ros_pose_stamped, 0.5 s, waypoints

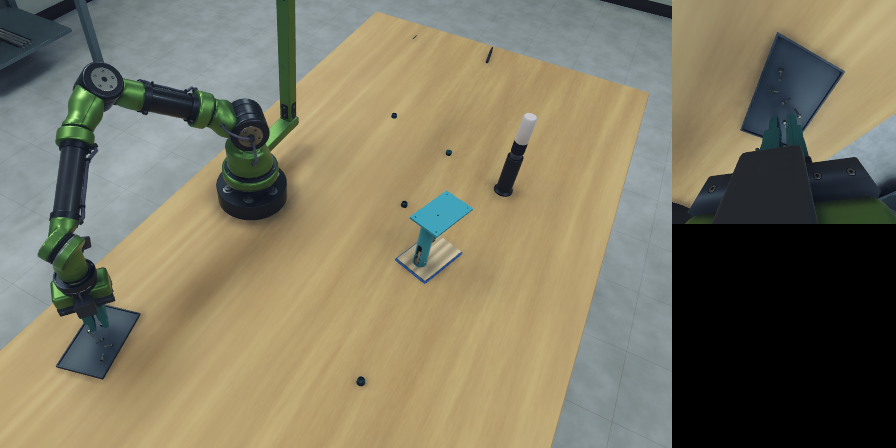R -34 -469 796, 0 0 -100, -62 -79 0, 12. Camera 613 -773 1724, -30 61 -74, 87 48 4
pose: {position: {x: -0.0344, y: -0.4688, z: 0.7962}, orientation: {x: 0.945, y: -0.328, z: 0.000, w: 0.002}}
gripper: {position: 0.0119}

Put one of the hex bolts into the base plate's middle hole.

pose: {position: {x: -0.0308, y: -0.4684, z: 0.7765}, orientation: {x: 0.951, y: -0.310, z: -0.002, w: -0.001}}
